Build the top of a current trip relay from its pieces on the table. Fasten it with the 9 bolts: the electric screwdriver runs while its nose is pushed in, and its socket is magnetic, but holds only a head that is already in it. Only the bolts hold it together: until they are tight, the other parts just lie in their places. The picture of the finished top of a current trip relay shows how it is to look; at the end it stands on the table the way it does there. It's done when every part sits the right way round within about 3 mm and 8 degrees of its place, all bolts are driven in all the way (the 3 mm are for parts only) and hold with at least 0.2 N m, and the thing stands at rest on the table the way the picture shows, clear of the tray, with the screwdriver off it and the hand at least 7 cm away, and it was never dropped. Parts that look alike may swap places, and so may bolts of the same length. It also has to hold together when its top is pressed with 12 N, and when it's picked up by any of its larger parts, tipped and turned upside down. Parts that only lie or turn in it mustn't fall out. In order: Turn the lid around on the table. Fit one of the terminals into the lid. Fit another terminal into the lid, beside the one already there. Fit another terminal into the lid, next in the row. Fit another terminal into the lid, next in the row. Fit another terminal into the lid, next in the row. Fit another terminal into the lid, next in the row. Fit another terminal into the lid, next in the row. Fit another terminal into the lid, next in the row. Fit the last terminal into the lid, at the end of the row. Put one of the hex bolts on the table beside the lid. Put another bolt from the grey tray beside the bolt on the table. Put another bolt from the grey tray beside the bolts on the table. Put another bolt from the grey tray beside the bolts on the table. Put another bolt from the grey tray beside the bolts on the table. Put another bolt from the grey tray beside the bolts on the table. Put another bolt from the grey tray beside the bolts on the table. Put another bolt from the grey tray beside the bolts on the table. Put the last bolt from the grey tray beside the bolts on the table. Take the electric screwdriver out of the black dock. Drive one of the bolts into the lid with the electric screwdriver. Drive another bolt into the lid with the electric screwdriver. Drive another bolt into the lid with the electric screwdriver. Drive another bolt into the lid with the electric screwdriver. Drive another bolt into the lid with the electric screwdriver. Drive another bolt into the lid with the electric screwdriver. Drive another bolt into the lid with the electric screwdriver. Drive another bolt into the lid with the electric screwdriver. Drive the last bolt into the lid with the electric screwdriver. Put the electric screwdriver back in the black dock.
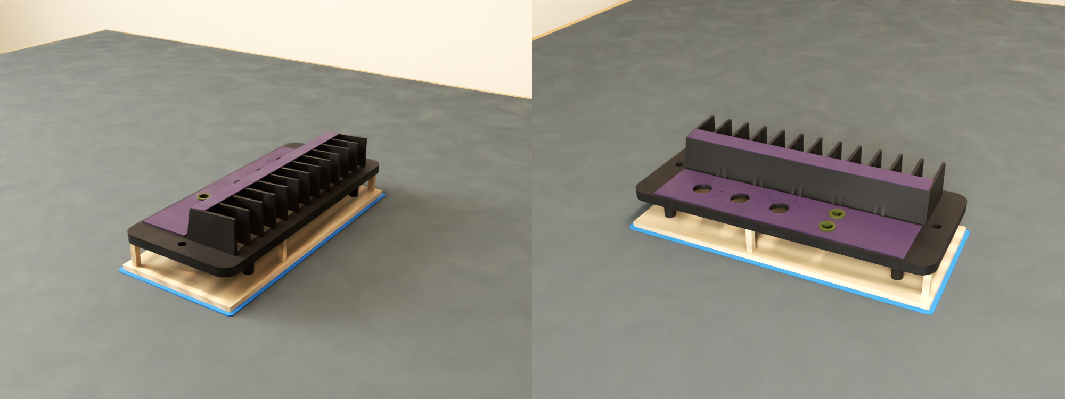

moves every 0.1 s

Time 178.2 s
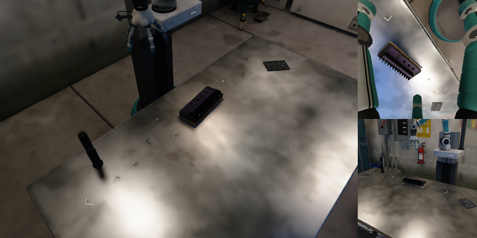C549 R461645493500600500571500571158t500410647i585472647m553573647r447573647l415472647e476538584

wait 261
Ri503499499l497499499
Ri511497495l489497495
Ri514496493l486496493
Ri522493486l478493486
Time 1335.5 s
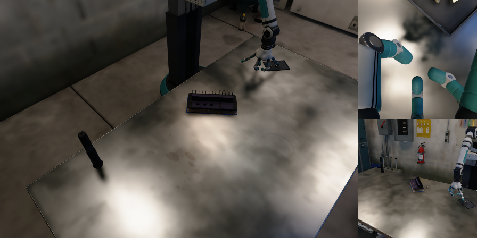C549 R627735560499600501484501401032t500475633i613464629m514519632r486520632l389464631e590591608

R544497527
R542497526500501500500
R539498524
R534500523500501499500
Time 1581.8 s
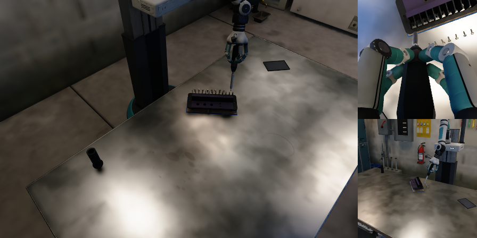C549 R571687511495591459478539590026t500479643i517494644m510517643r485518644l477493643e524546565

R498500497t497525482
Rt497525483
Rt497525483
Rt497525483r517463467
Rt497525483
Rt497525483
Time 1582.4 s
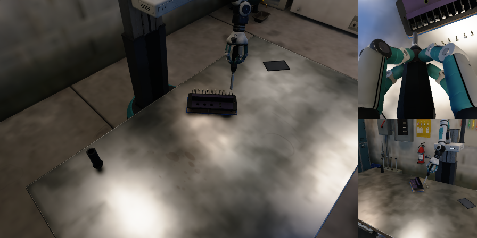C549 R571687511494591459478539589026t500479643i517494644m510517643r485518644l478493643e524546565

Rt497525483
Rt497525483
Rt497525483
Rt497525483
Rt497525483l540513466
Rt497525483
Rt497525483r517462467l539513467
Rt497525483
Rt497525483
Rt497525483
Rt497525483
Rt497525483
Rt497525483
Rt497525483
Rt497525483
Rt497525483
Rt497525483
Rt497525483
Rt497525483
Rt497525483
Rt497525483
Rt497525483
Rt497525483
Rt497525483r517463467
Rt497525483
Rt497525483m488478484
Rt497525483
Rt497525483
Rt497525483
Rt497525483
Rt497525483
Rt497525483
Rt497525483
Rt497525483
Rt497525482
Rt497525482
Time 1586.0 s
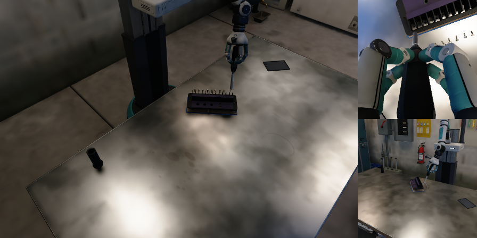C549 R571687511494591459478539589026t500479643i517494644m511517643r485518644l478493643e524546565

Rt497525483
Rt497525483
Rt497525483
Rt497525483
Rt497525483
Rt497525483
Rt497525483
Rt497525483
Rt497525483
Rt497525483
Rt497525483
Rt497525483
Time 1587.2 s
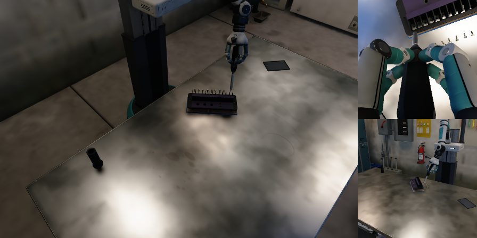C549 R571687511494591459478539589026t500479643i517494644m511517643r485518644l478493643e524546565

Rt497525483
Rt497525483
Rt497525483
Rt497525483
Rt497525483
Rt497525483
Rt497525483
Rt497525483
Rt497525483i477510483
Rt497525483l539512467
Rt497525483
Rt497525483r518463467
Rt497525483
Rt497525483
Rt497525483l540513466
Rt497525483
Rt497525483
Rt497525483i477511483l539512468
Rt497525483
Rt497525483l539512467
